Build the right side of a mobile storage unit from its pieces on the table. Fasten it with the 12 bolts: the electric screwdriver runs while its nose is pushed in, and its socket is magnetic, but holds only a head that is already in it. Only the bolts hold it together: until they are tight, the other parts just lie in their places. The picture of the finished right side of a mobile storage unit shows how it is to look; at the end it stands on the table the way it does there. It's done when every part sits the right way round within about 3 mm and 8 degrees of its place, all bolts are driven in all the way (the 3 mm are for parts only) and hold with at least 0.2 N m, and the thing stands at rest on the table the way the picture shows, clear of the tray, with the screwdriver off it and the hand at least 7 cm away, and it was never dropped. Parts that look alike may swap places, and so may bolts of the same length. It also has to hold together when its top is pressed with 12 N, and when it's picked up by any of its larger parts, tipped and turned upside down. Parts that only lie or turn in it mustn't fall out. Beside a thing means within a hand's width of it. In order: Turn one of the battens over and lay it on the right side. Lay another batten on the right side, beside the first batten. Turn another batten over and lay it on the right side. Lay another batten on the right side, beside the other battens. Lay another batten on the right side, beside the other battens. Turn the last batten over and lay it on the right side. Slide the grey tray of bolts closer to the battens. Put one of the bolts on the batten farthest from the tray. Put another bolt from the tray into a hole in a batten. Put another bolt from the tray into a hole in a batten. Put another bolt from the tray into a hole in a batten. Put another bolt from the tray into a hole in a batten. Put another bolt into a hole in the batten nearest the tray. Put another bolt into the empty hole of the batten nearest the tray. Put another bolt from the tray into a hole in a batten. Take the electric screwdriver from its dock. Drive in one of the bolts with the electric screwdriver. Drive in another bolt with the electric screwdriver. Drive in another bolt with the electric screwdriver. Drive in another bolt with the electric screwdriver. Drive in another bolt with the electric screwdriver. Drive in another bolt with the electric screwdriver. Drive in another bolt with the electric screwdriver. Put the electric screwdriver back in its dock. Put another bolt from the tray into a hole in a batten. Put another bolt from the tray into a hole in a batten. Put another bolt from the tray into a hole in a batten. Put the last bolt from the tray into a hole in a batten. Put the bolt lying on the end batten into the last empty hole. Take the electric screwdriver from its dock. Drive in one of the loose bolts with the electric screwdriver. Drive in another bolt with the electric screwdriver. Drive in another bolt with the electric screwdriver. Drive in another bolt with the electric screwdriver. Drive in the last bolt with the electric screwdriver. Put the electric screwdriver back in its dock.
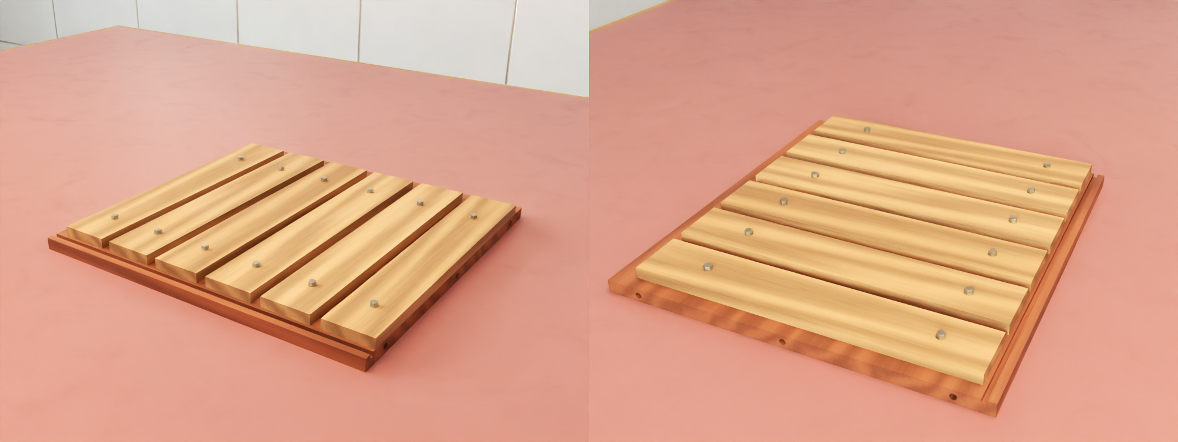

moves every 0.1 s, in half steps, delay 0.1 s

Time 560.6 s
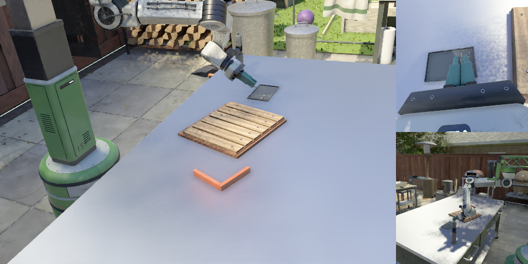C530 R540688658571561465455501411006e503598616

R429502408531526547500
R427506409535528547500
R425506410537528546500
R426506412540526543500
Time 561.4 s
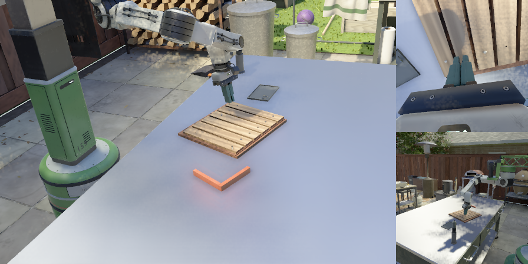C530 R511689621509599493424502435006e471592561

R445504431540524527500
R453506443535520520500
R464508455529516517500
R476512470520510512500
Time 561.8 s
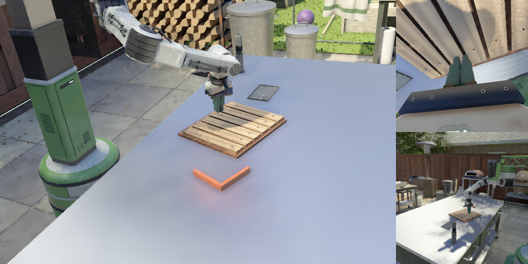C530 R499689607491597522414503449006e446599546

R484516481513506507500
R492520493
R496520497
hold
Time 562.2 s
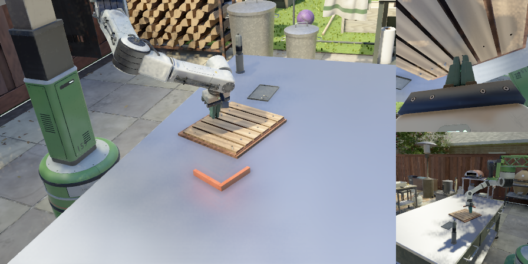C530 R495693602486594532411503454006e438605544

hold
R501500502
hold
hold
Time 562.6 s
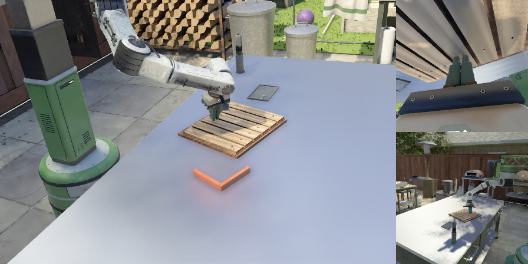C530 R495694602487594532411503454006e439605545

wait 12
R500502500
R500506500
R498508501
R498506501
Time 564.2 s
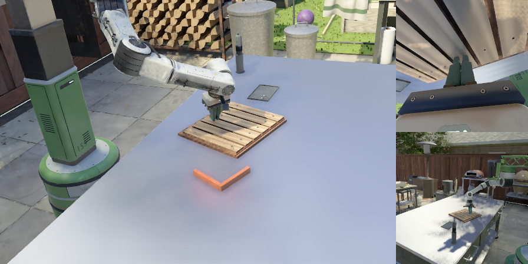C530 R495695602487594532411503454006e439606545

R498506501
hold
R500504500
R500504500
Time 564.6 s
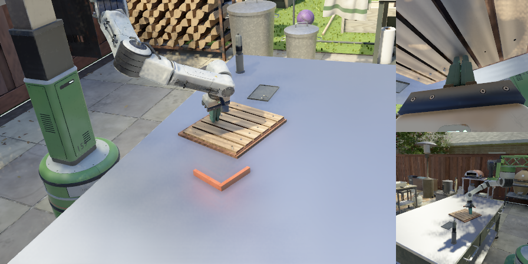C530 R495696602486594532411503454006e439607545

hold
hold
hold
hold
